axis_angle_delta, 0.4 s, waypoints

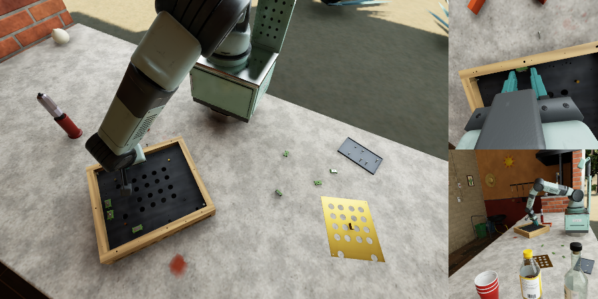R 433 -138 63, -25 -32 -91, -78 63 -1, 31. Camera 604 231 644, -51 -19 -84, -44 89 6

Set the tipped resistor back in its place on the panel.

position: 0.0 -0.1 -0.3
